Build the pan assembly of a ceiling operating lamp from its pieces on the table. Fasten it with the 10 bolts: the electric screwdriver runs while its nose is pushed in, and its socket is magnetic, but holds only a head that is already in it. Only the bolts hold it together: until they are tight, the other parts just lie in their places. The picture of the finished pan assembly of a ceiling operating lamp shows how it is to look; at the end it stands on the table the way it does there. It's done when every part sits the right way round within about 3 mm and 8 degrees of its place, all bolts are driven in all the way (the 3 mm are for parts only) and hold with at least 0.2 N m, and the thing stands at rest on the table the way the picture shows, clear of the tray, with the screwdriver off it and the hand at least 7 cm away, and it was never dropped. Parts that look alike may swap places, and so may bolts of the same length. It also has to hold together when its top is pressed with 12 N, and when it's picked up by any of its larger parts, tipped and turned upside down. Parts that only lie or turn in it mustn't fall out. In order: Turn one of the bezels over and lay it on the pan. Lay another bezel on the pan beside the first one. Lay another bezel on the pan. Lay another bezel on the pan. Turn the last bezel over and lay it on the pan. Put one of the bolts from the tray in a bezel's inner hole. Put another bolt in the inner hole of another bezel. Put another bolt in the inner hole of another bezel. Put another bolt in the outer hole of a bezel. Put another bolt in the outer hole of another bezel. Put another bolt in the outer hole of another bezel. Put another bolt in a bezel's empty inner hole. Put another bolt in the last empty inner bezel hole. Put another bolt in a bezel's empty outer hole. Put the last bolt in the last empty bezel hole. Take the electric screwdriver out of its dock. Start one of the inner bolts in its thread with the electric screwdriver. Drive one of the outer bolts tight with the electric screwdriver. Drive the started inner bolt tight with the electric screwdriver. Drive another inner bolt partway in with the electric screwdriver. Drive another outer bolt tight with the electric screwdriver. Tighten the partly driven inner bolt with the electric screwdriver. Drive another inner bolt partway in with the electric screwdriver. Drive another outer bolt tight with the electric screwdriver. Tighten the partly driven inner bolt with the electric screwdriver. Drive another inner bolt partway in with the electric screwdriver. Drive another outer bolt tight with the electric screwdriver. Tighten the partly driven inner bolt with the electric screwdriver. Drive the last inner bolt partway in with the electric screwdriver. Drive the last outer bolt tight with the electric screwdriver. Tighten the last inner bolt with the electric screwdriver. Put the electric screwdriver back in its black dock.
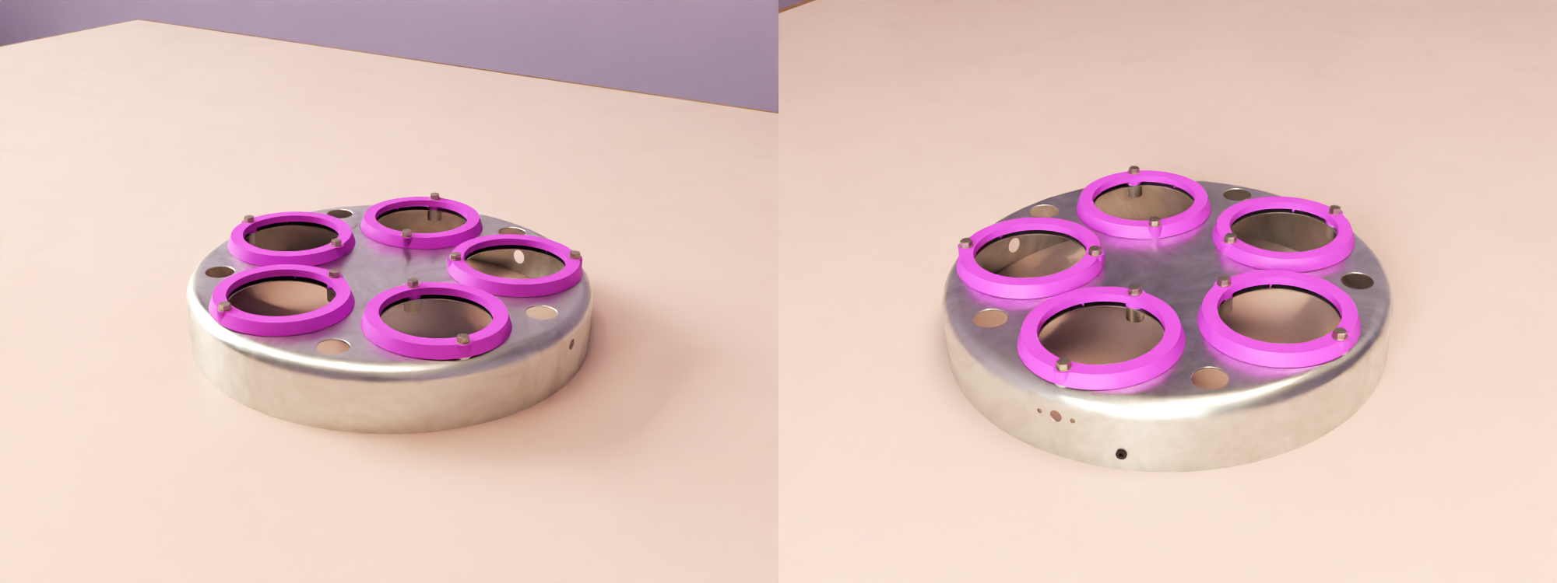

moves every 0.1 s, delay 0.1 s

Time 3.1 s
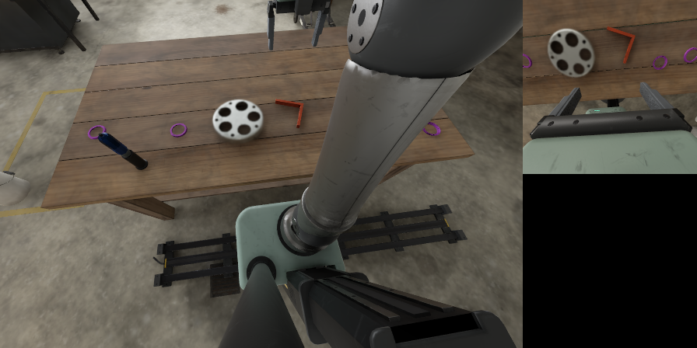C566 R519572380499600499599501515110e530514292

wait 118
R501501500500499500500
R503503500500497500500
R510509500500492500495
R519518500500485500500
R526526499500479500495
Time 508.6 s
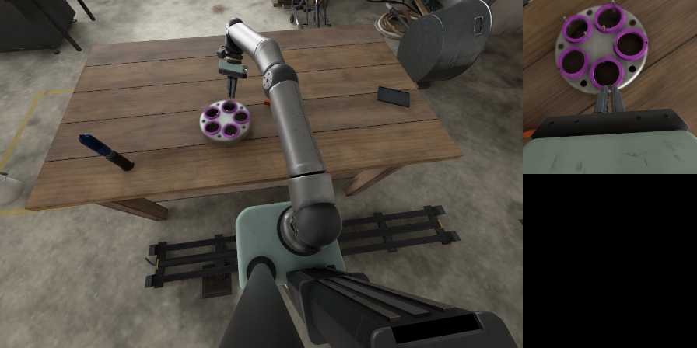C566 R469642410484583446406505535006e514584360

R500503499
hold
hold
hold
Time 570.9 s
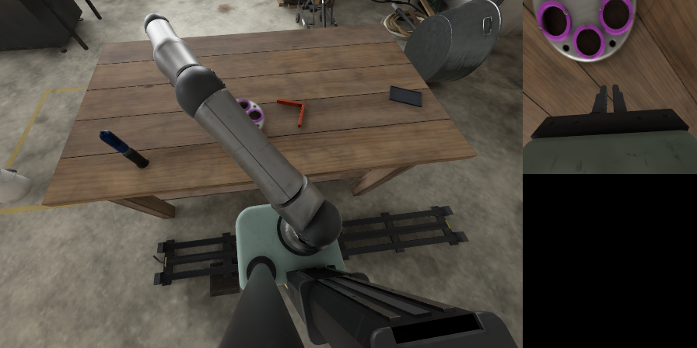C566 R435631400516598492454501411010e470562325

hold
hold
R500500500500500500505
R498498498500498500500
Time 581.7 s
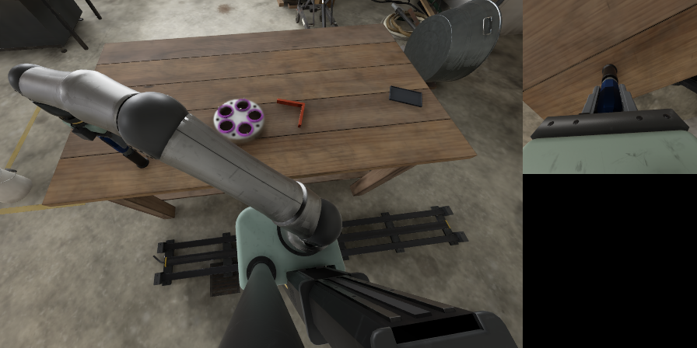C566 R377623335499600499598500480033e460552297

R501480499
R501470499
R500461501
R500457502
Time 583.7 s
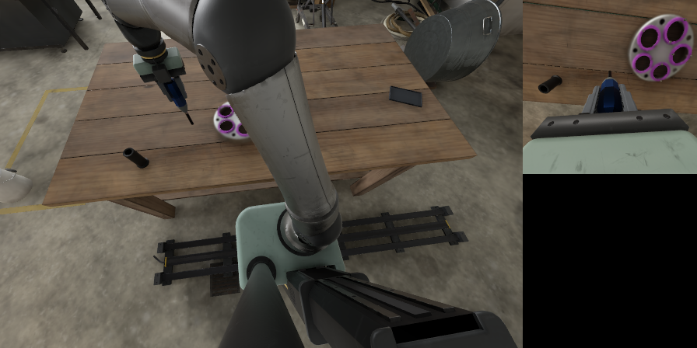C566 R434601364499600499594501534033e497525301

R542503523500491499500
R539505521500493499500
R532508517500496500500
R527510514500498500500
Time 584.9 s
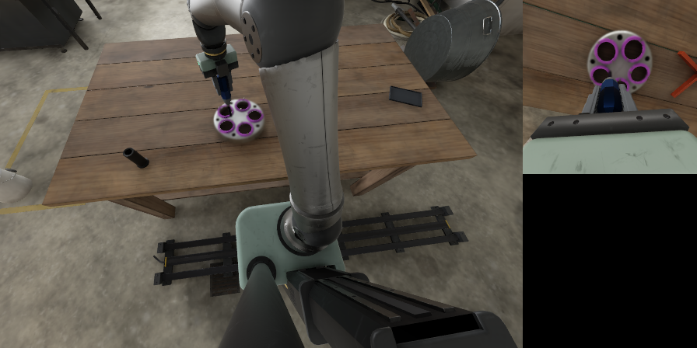C566 R466610380500600499588501548033e508523307

hold
hold
hold
hold
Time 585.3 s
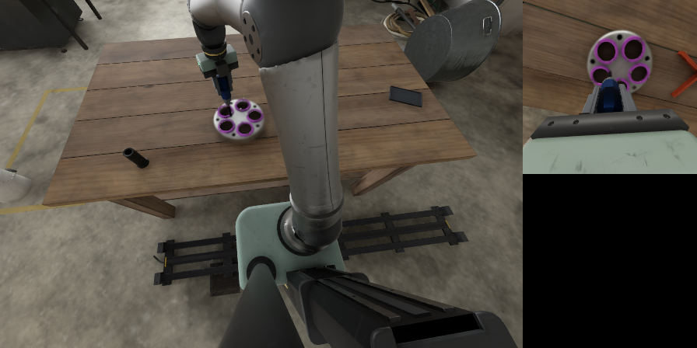C566 R466610380500600499588501548033e508523307

hold
hold
hold
hold
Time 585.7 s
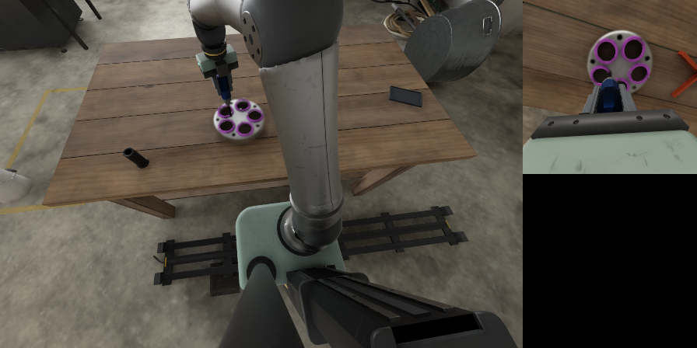C566 R466610380500600499588501548033e508523307

hold
hold
hold
hold
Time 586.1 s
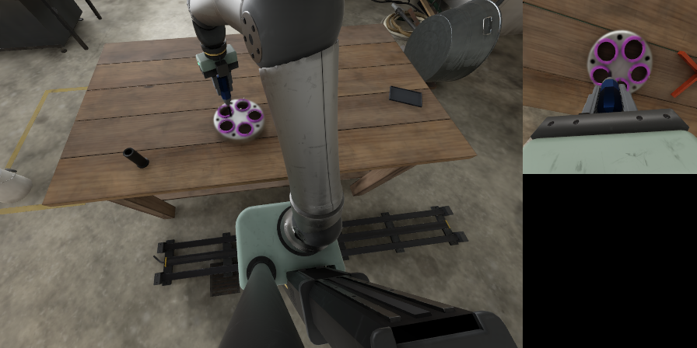C566 R466610380500600499588501548033e508523307

hold
hold
hold
hold
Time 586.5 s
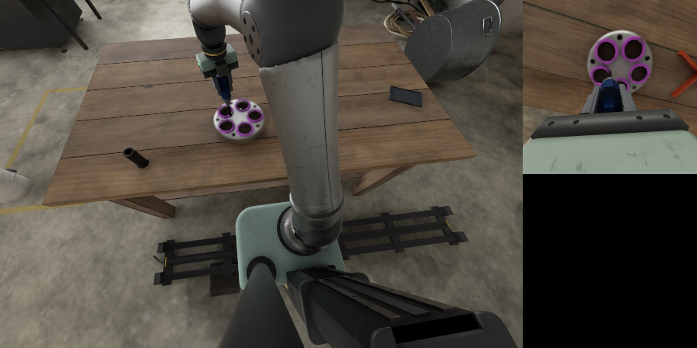C566 R466610380500600499588501548033e508523307

hold
hold
hold
hold
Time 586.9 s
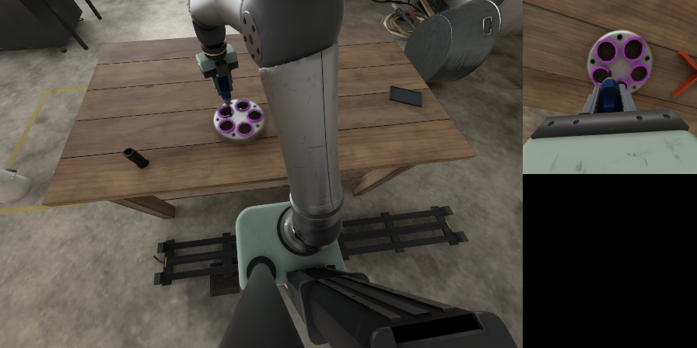C566 R466610380500600499588501548033e508523307

hold
hold
hold
hold
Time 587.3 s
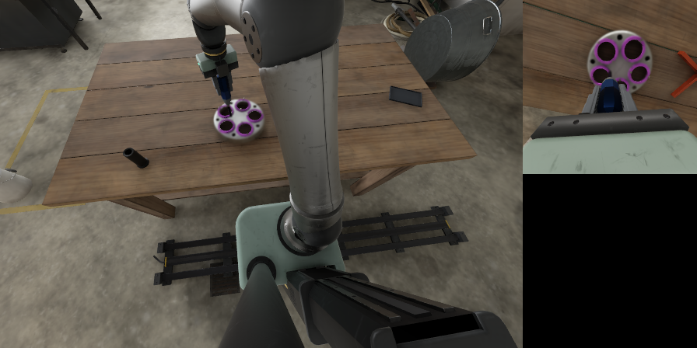C566 R466610380500600499588501548033e508523307

hold
R501499499
R501500497
R501501496
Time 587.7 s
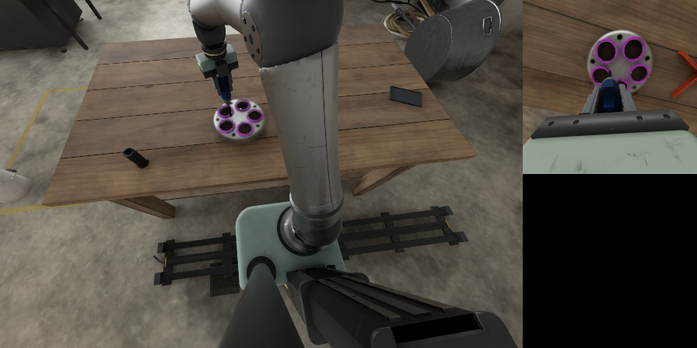C566 R466610380500600499588501548033e508523307

R500503495
R501503495
R501503496
R501503498
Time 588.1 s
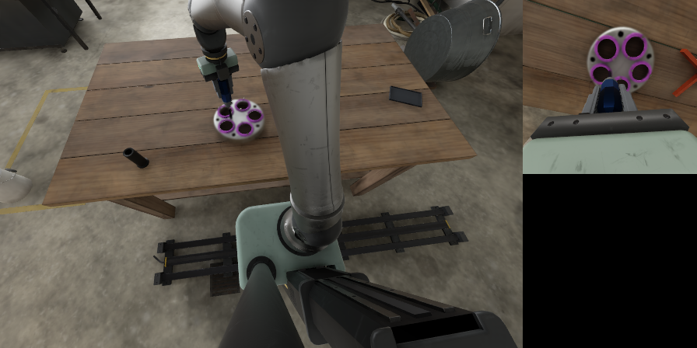C566 R466612378500600499588501548033e508522305

R500503500
R500502501
R500503500
hold
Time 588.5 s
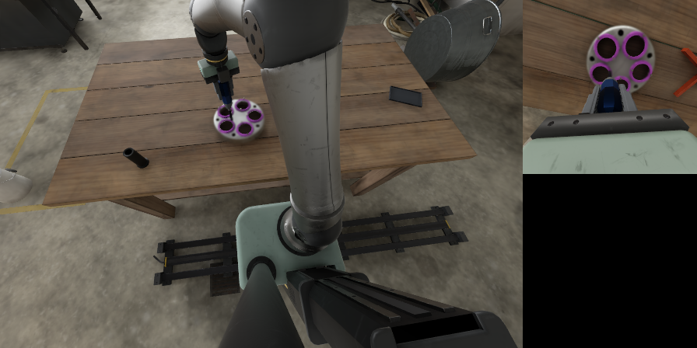C566 R467613378500600499588500548033e508522306

R501503499
hold
R500503499
hold
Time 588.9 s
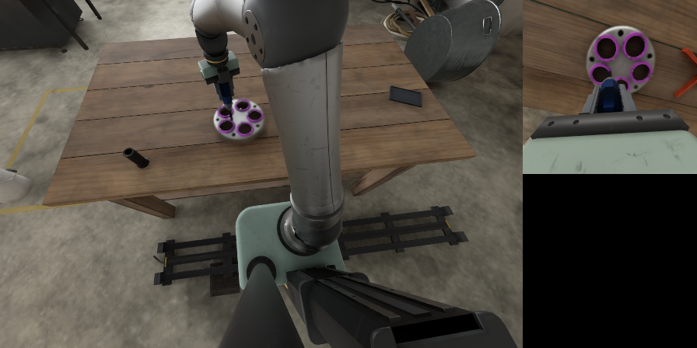C566 R467613378500600499588501548033e508522306

hold
hold
hold
hold
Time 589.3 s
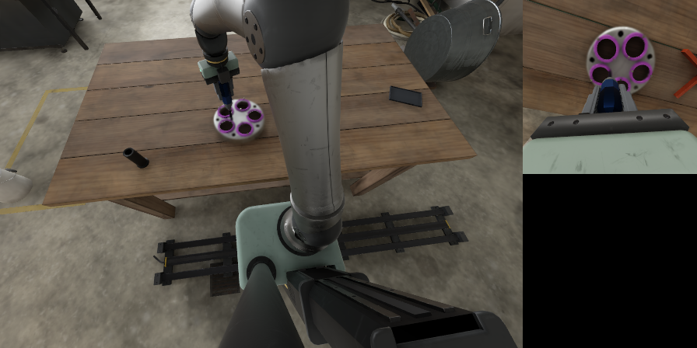C566 R466613378500600500588500548033e508522305

hold
R500501499
R500500499
R500500499
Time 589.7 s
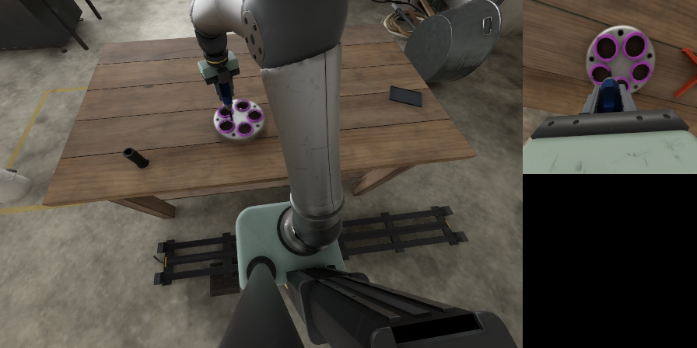C566 R467613378500600499588500548033e508522306

hold
hold
hold
hold
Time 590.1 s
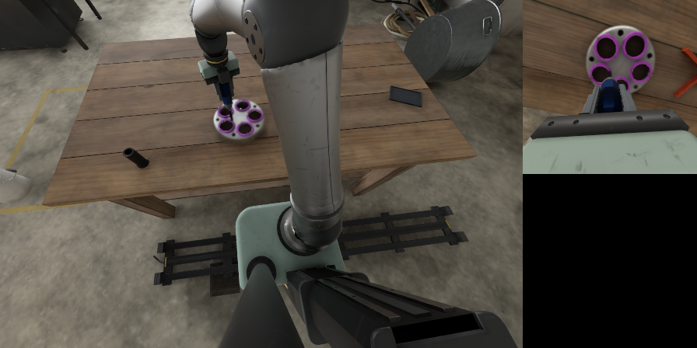C566 R467613378500600499588500548033e508522305

hold
hold
hold
R501500499
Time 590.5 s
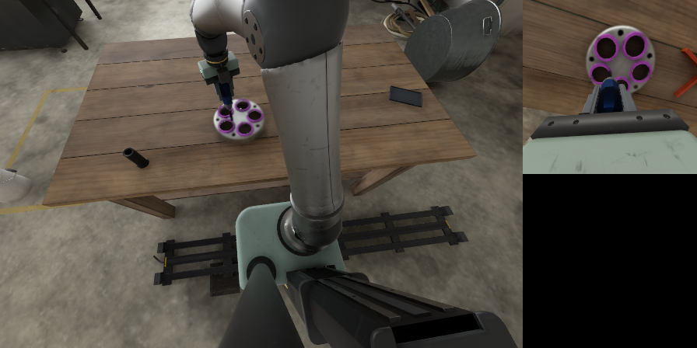C566 R467613378500600500588500548033e508522305

hold
R501501499
R500502499
R500503499
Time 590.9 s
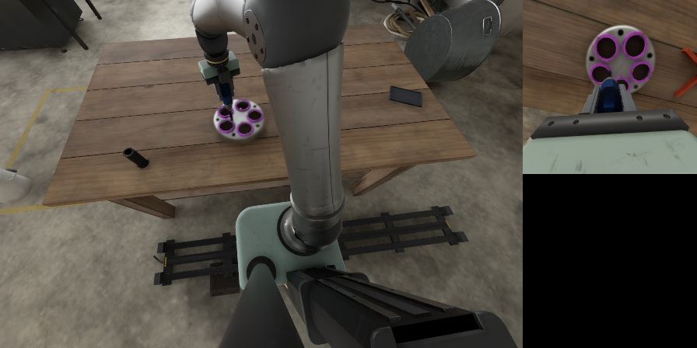C566 R467613378500600500588500548033e509522305

hold
R500503499
hold
hold
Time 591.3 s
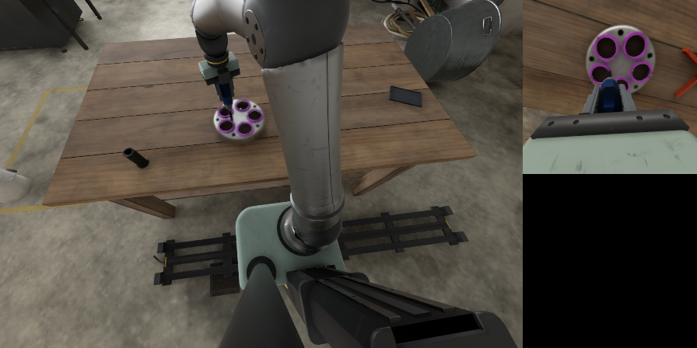C566 R467614378500600500588500548033e508522305

hold
hold
R501503499
hold
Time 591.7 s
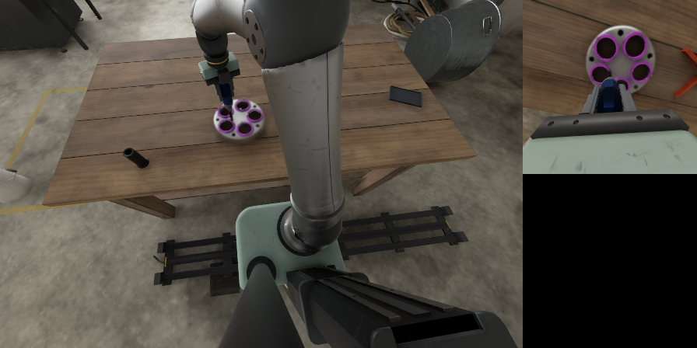C566 R467614378500600500588500548033e508522305

hold
R500503500
hold
hold
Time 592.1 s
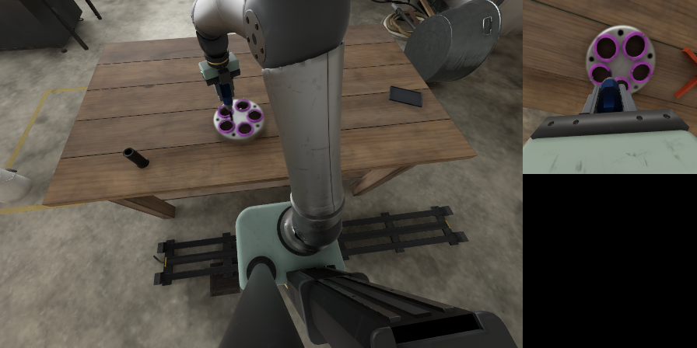C566 R467614378500600500588500548033e508522305

hold
R500502499
hold
R500503499
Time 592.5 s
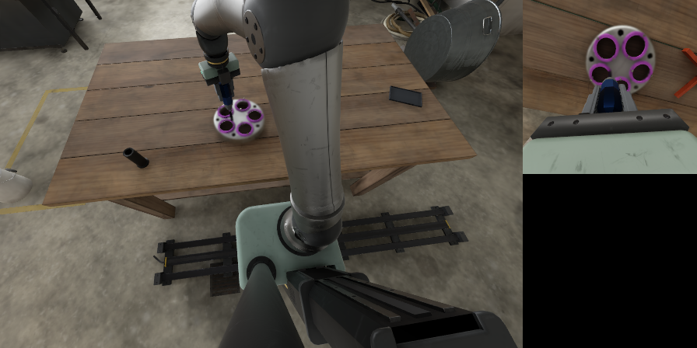C566 R467614378500600500588500548033e508522305

hold
hold
hold
R501503499
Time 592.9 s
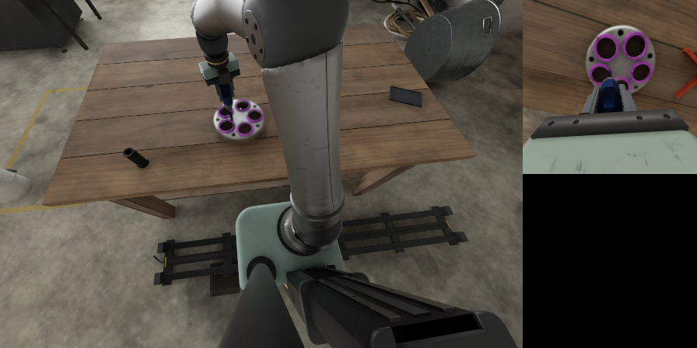C566 R467614378500600500588500548033e508522305

hold
R501502499
R501501499
R501500499
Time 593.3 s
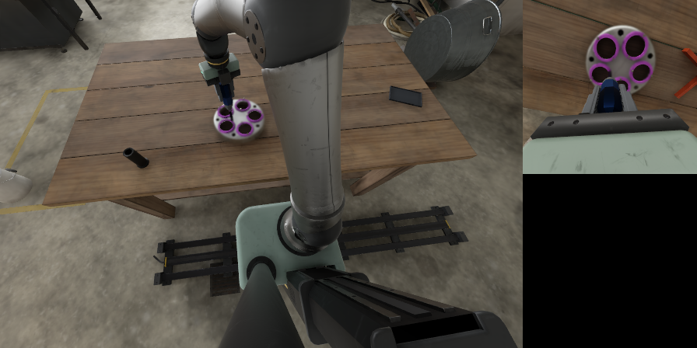C566 R467614378499600500588501548033e509522305

R501500499
R501499499
hold
hold
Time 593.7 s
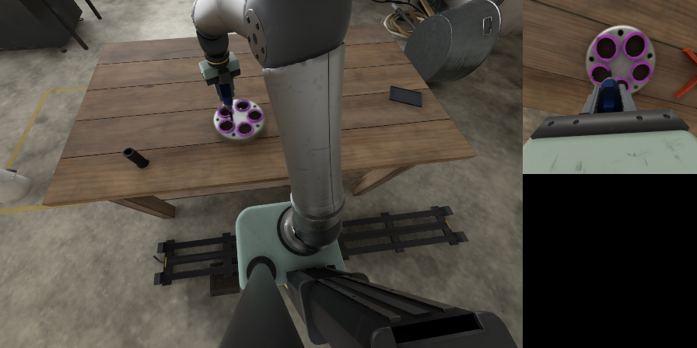C566 R467614378499600500588501548033e509522305

hold
hold
hold
hold
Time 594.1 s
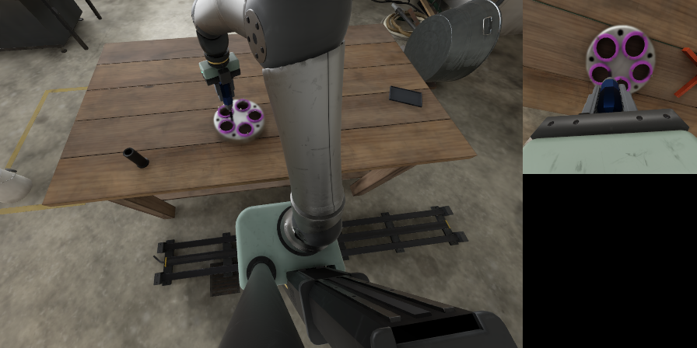C566 R467614378499600499588501548033e509522305

hold
hold
hold
hold
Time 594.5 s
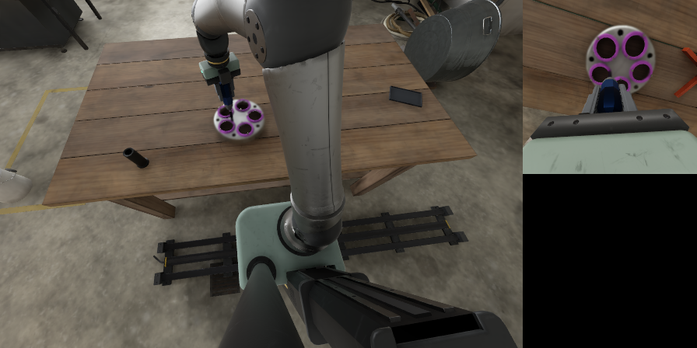C566 R467614378499600499588501548033e509522305

hold
hold
hold
hold
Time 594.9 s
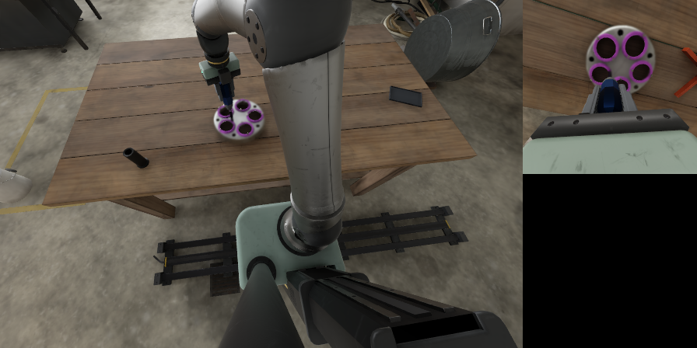C566 R467614378499600499588501548033e509522305

hold
hold
hold
hold
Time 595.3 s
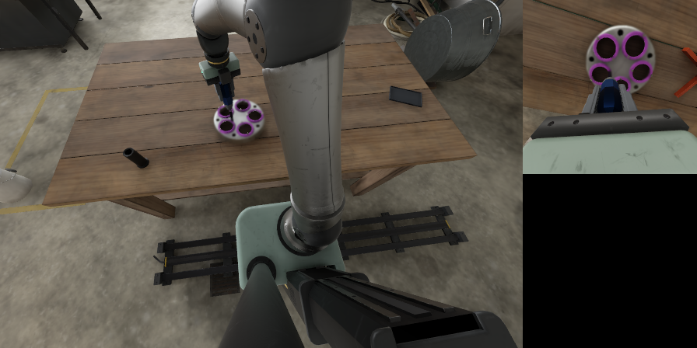C566 R467614378499600499588501548033e509522305

hold
hold
hold
hold
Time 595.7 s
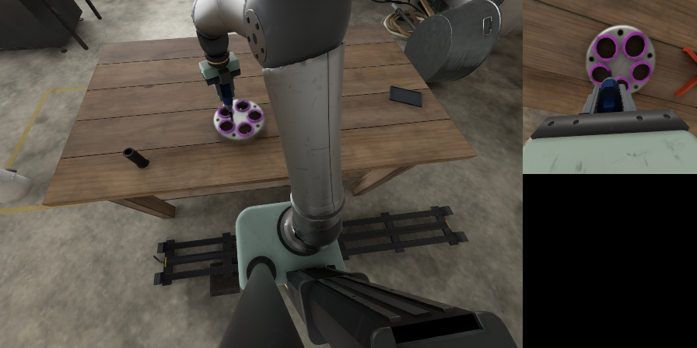C566 R467614378499600499588501548033e509522305

hold
hold
hold
hold
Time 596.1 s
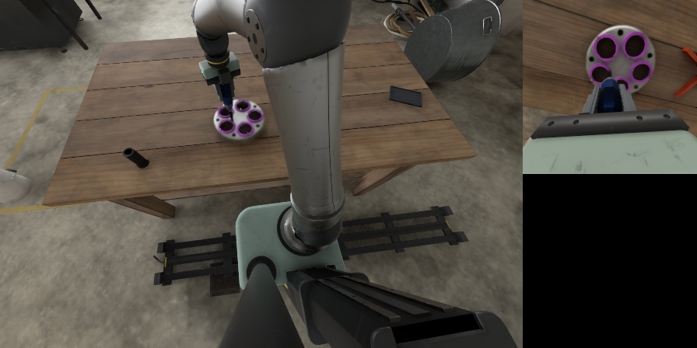C566 R467614378499600499588501548033e509522305

hold
hold
hold
hold
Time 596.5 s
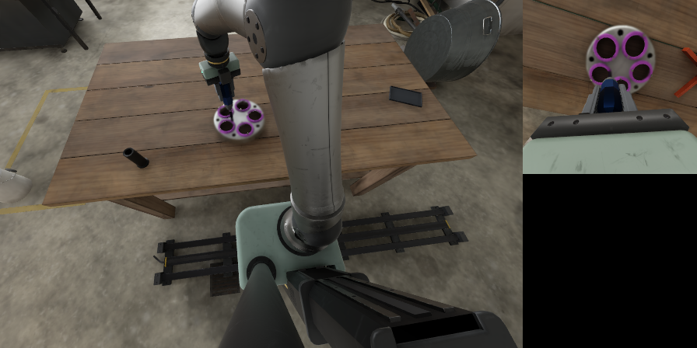C566 R467614378499600499588501548033e509522305

R499500499500499498500
R497501498501499496500
R493502496503500492500
R490503494505501488500
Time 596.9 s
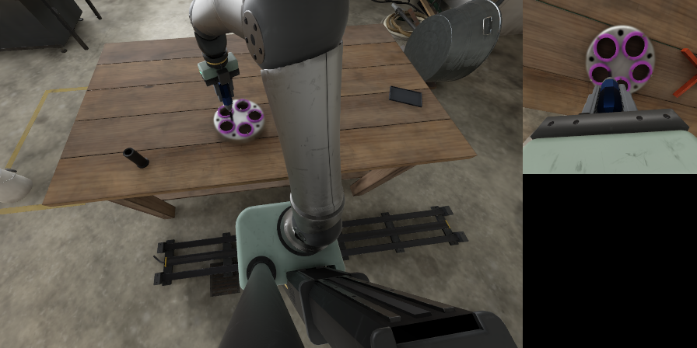C566 R466614377502600500587498548033e508522305

R487505493507500486500
R486506492507500485500
R485506492506500485500
R486506492506500486500
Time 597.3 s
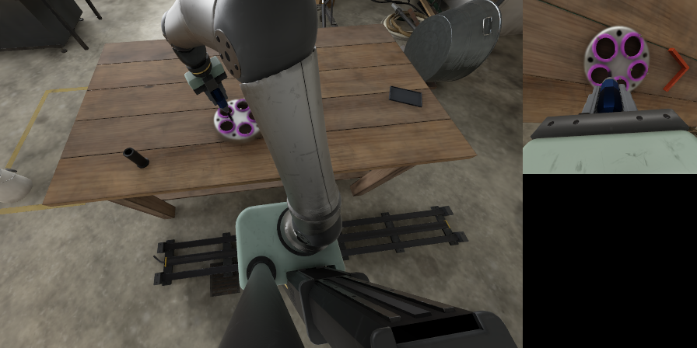C566 R460616374524596512584473546033e497525302

R487507492506500487500
R487507493506501488500
R488506494504501490500
R491504495503500493500
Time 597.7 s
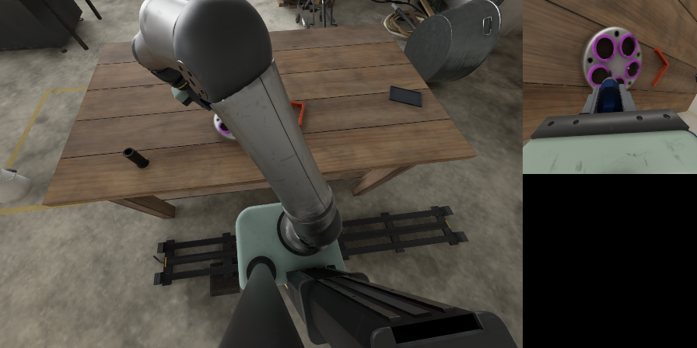C566 R455618371541589521578454543033e489529301

R493498496501500497500
R494491496499500500500
R496487497497500505500
R499486497494500511500
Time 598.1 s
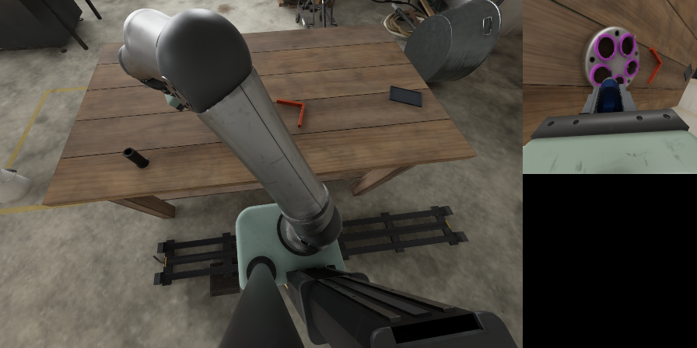C566 R452618369547586522575448542033e485531300

R502486498492500516500
R504488499491500519500
R506489500490500519500
R507492500490500519500
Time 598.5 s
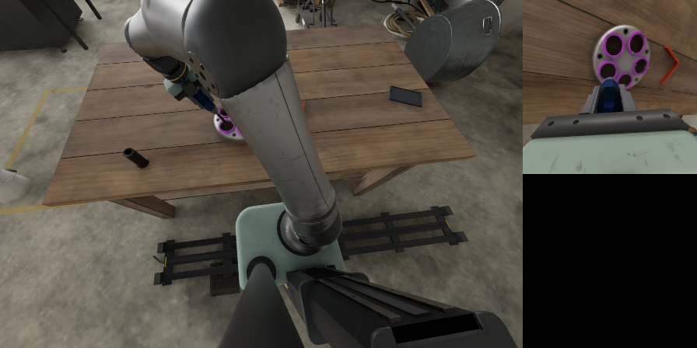C566 R452612368526596512584471546033e496525300

R505495500492500516500
R504498500494500512500
R502500500496500507500
R502501500
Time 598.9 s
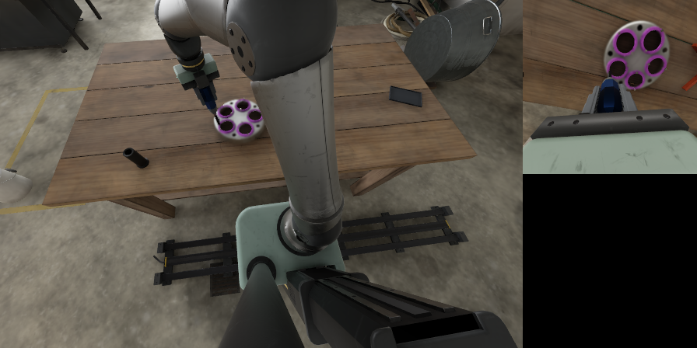C566 R454609368502600500588498548033e505522301

hold
R501500500
hold
hold
